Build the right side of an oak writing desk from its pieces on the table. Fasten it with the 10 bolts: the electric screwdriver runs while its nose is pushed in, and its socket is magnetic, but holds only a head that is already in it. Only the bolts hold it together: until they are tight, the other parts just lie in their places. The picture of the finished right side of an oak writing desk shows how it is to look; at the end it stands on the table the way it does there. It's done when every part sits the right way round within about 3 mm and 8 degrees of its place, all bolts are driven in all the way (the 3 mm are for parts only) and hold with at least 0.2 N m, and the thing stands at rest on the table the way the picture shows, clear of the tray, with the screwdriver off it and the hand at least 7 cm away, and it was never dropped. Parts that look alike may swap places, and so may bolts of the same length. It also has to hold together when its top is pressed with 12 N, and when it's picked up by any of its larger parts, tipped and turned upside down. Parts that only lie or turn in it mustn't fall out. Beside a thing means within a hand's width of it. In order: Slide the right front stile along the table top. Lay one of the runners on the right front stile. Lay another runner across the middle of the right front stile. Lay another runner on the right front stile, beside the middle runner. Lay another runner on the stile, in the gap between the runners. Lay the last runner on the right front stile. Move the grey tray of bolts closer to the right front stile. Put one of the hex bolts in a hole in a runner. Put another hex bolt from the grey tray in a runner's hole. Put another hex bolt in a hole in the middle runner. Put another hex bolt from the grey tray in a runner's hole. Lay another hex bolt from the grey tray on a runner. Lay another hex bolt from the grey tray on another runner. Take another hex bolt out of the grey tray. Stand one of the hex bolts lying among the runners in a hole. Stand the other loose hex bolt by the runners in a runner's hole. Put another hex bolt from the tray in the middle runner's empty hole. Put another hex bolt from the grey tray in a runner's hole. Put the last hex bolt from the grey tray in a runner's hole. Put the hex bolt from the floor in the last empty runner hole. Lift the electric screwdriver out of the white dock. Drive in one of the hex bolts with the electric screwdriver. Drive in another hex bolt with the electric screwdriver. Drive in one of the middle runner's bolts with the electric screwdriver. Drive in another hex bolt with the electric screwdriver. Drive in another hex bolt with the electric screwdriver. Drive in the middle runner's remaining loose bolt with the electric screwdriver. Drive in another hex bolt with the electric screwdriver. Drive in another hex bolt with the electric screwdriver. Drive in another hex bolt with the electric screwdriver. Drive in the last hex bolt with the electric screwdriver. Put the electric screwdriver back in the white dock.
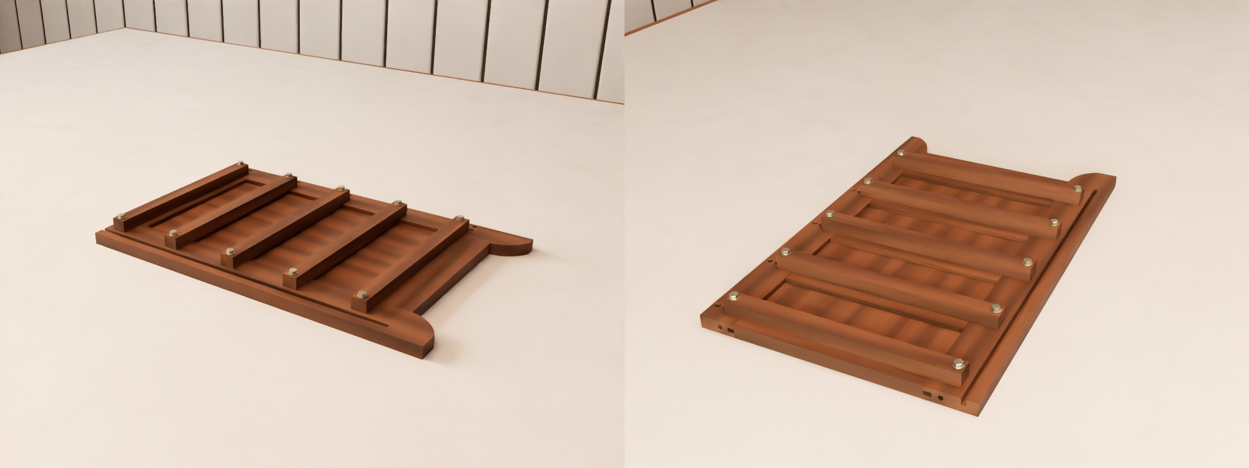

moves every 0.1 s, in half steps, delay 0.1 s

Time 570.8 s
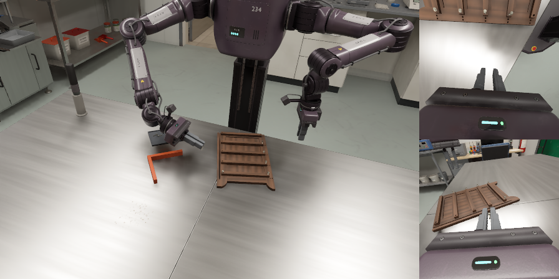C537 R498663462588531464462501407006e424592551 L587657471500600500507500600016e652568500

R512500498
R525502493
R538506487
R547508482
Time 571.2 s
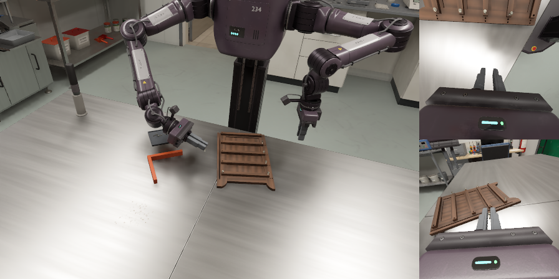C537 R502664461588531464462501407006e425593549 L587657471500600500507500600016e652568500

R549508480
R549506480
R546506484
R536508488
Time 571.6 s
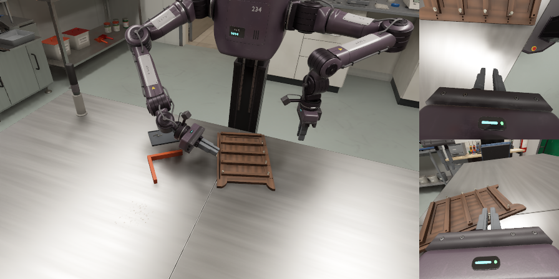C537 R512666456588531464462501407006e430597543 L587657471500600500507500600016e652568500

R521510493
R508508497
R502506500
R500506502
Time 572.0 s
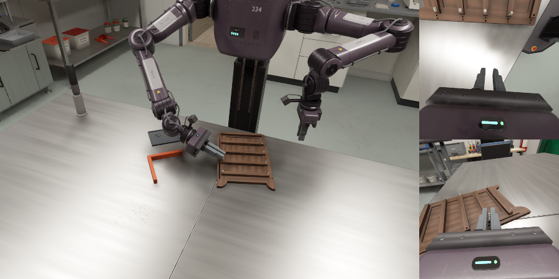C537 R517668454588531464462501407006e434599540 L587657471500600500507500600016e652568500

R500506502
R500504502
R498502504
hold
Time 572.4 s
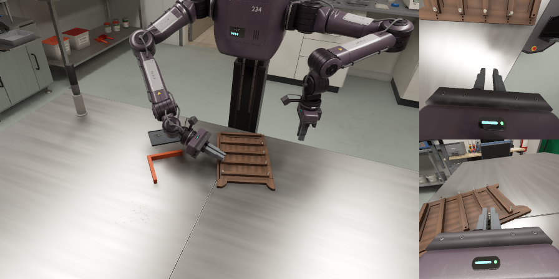C537 R517669454588531464462501407006e435600540 L587657471500600500507500600016e652568500

hold
hold
hold
hold
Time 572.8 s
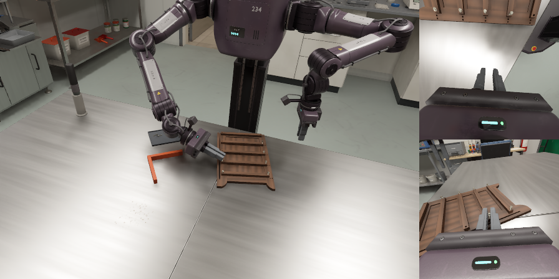C537 R517669454588531464462501407006e435600540 L587657471500600500507500600016e652568500

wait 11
R500500502
R500500502500502500515
R500500504500502500510
hold
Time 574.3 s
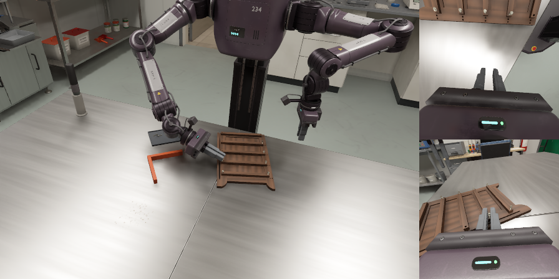C537 R517670454588531464462501408006e435600540 L587657471500600500507500600016e652568500

hold
hold
hold
hold
hold
hold
R500498502
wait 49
R498496504
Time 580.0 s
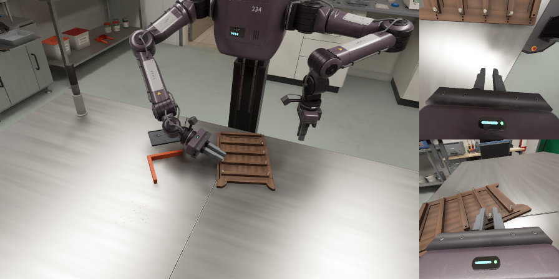C537 R517670454588531464461501408016e435600540 L587657471500600500507500600016e652568500

R496490503
R491482505
R487476508
R478472513508502503500
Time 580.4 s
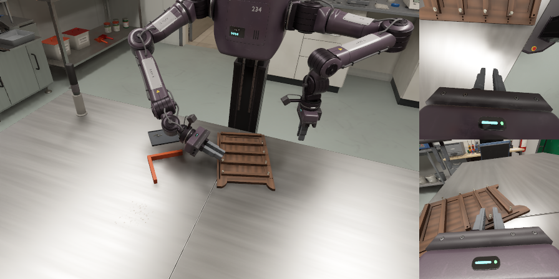C537 R515667455588531463461501408016e433599541 L587657471500600500507500600016e652568500

R476470517518504504494
R471478525532510506500
R468488534547516510500
R460498543561524516504
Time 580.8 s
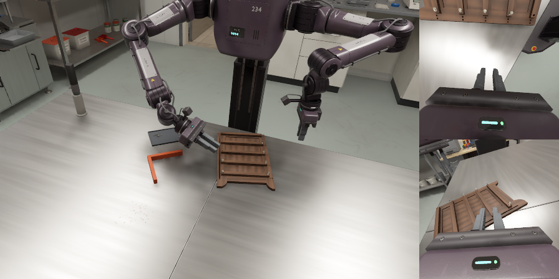C537 R510662459584541465455516412016e427592545 L587657471500600500507500600016e652568500

R455510553570530519500
R453514557574536521500
R453514555574540523500
R453514555569544525500e499464490
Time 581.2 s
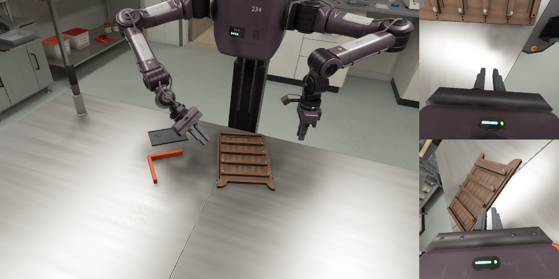C537 R500664470568569475432547444010e422583549 L587657471500600500507500600016e652568500

R451516556565550528500
R451516556561554532500
R450516558556556535500
R448514558552558537500
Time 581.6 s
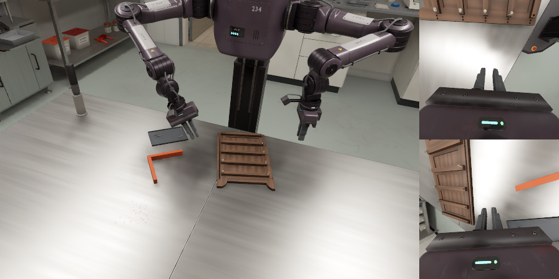C537 R489668482544589491410544499010e422577548 L587657471500600500507500600016e652568500

R451512554546558538500
R458508549538552537500
R467506542530544532500
R476506529521532525500e520486468
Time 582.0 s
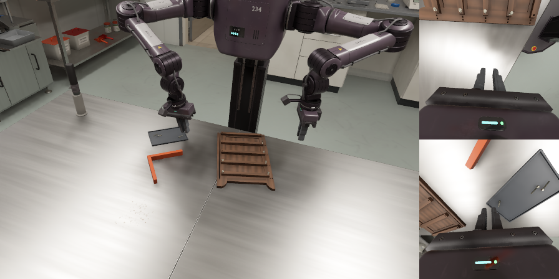C537 R478670493517598508412512546010e424575543 L587657471500600500507500600016e652568500

R484504518512520516500e518478472 Le497500496
R491500511507510509500
R497500506
R499504506
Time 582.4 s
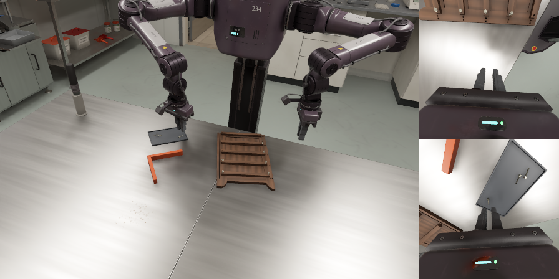C537 R475670497508599515419498558010e427571539 L587657471500600500507500600016e652568500

hold
hold
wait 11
R498500500
R497506496
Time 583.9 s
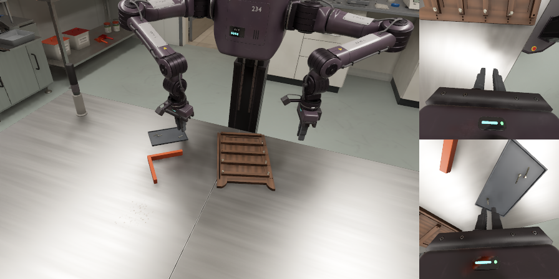C537 R475671497509599515419498558010e427572539 L587657471500600500507500600016e652568500

R493514491
R489522489
R489524489500500498500
R493520491
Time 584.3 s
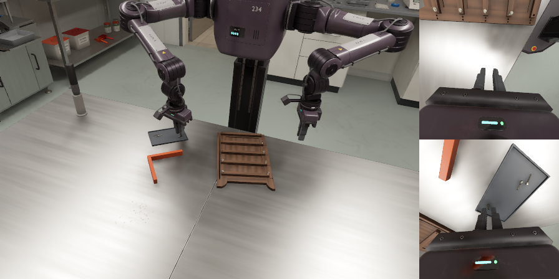C537 R474675494509598515419498558010e428573537 L587657471500600500507500600016e652568500

R496516498498498500500
R498510502
R500506502
hold
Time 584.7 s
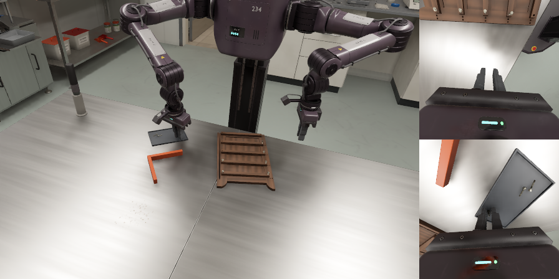C537 R473678493509598515418499557010e429575537 L587657471500600500507500600016e652568500

hold
R500500502500500500490
hold
hold
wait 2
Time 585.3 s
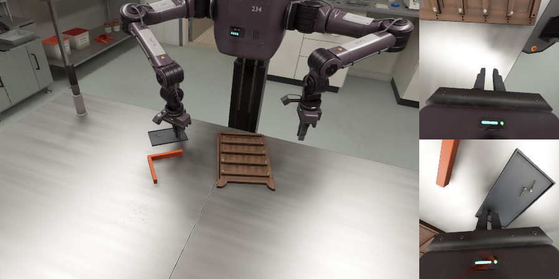C537 R473678493509598515418499557006e429575537 L587657471500600500507500600016e652568500

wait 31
R500494500
R500486500498500498500
R504476499495494495500
R508472497489486491500
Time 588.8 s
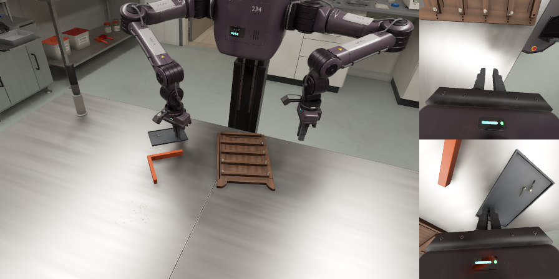C537 R473677493510598515418499557006e429575537 L587657471500600500507500600016e652568500

R517472492480474483500
R528474489471464476500e473488541
R534482484459452471500 Le497502496
R541488481450444468500e467508558
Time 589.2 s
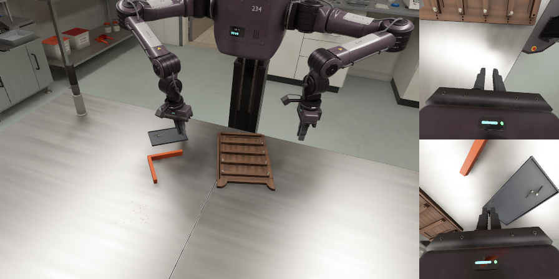C537 R477671491520598503410517540006e424572544 L587657471500600500507500600016e652567499

R545488481445442469500
R545480479439444472500
R542484483434448476500
R542484483430450479500
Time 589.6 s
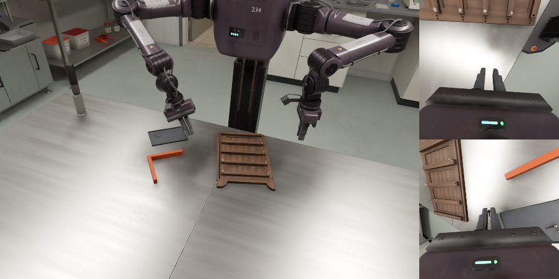C537 R488668486548585476412544480006e416576560 L587657471500600500507500600016e652569500

R541484481426454483500
R539484481423460486500e499526522
R536486484427466491500
R534490488433472492500
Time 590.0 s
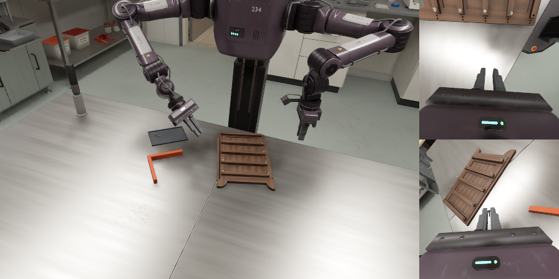C537 R496665482566562458430531436006e415580565 L587656471500600500507500600016e652568500

R525498493446480493500
R519500496462488497500
R510504497478494499500
hold
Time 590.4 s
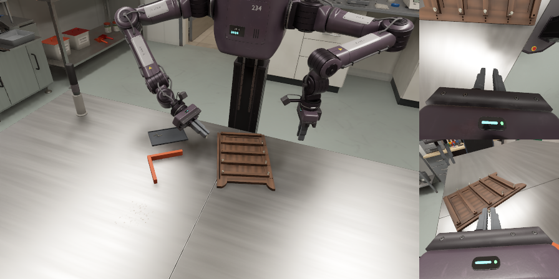C537 R502664479576540449443504418006e417586565 L587657471500600500507500600016e652567499

R500502502498498500500
hold
hold
hold
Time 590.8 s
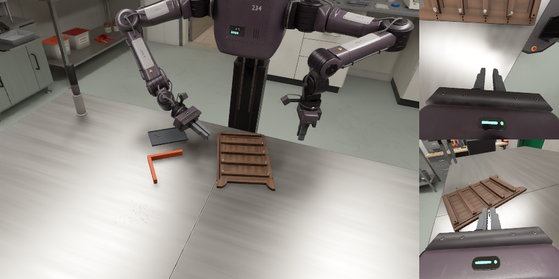C537 R502664479577538448444500417006e417587564 L587657471500600500507500600016e652567499

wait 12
R502500500
R506500497
R515500492
R526502485
R533506478
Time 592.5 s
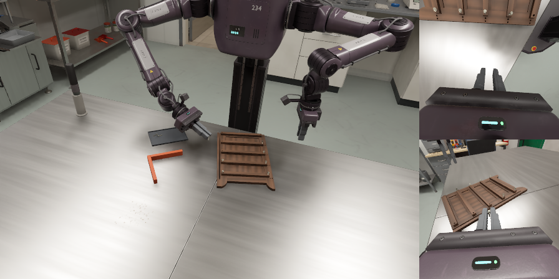C537 R504665478577537448444501417006e418588563 L587657471500600500507500600016e652567499

R539506475500502500500
R541504475
R537504476
R531508480498500500500
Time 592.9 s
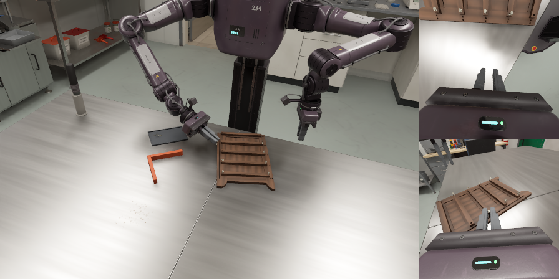C537 R512666472577537448444501417006e422592556 L587657471500600500507500600016e652567499

R519508490
R508508497
R502508500
R498508502
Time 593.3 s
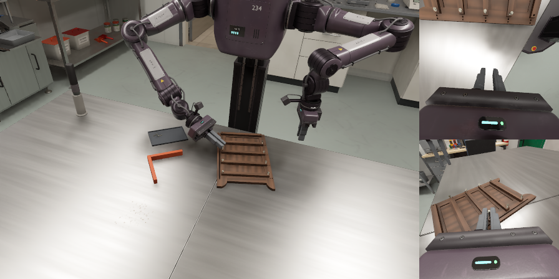C537 R517668469577537448444500417006e425595552 L587657471500600500507500600016e652567499

R498508502
R500506502
R500504502
hold
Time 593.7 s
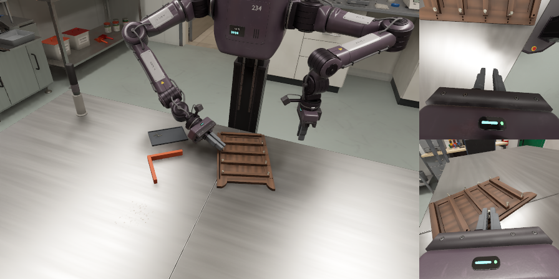C537 R517670469577537448444500417006e426596551 L587657471500600500507500600016e652567499

hold
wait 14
R500500502
R500502502
R500502502500500500514
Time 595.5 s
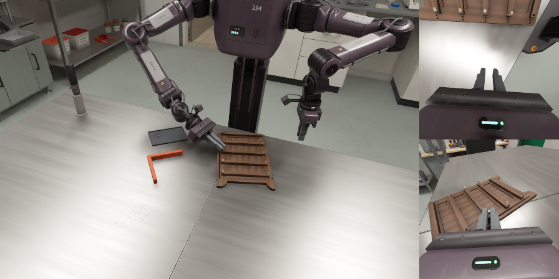C537 R517671469577537448444500417006e426596551 L587657471500600500507500600016e652567499

R500502502500500500510
hold
hold
hold
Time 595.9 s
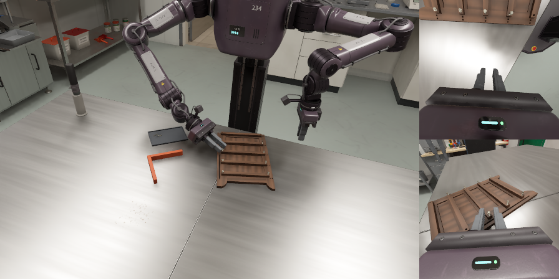C537 R517671469577537448444500417020e426597551 L587657471500600500507500600016e652567499

hold
hold
hold
hold
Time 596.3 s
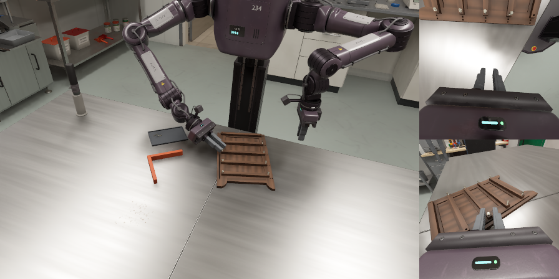C537 R517671469577537448444500417016e426597551 L587657471500600500507500600016e652567499

hold
hold
hold
hold
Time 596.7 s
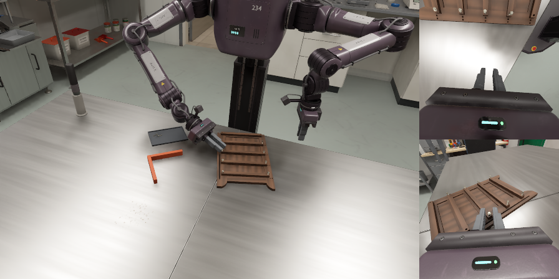C537 R517671469577537448444500417016e426597551 L587657471500600500507500600016e652567499

hold
hold
hold
hold
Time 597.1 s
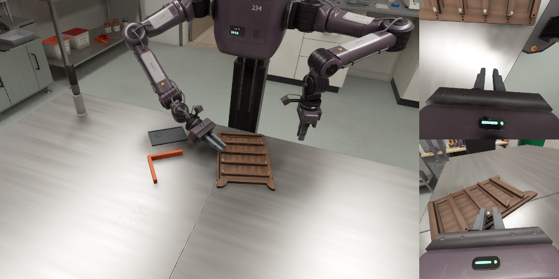C537 R517671469577537448444500417016e426597551 L587657471500600500507500600016e652567499

hold
hold
hold
hold
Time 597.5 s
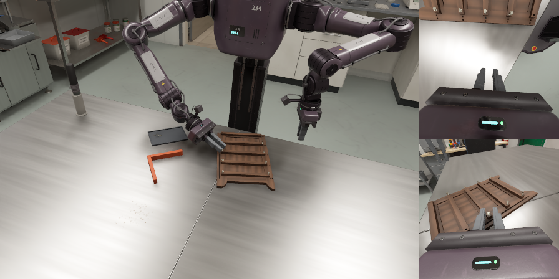C537 R517671469577537448444500417016e426597551 L587657471500600500507500600016e652567499

hold
hold
hold
hold
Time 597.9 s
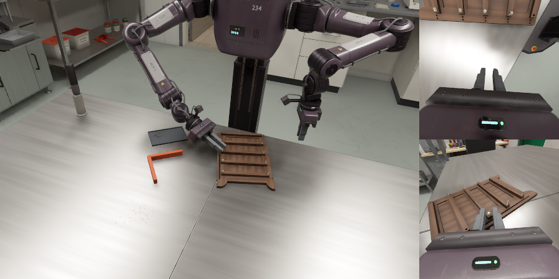C537 R517671469577537448444500417016e426597551 L587657471500600500507500600016e652567499

hold
hold
hold
hold
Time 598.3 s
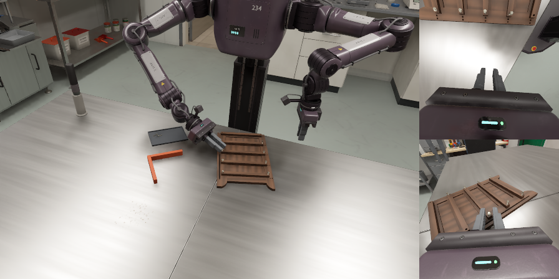C537 R517671469577537448444500417016e426597551 L587657471500600500507500600016e652567499

hold
hold
R498496504
R498494504
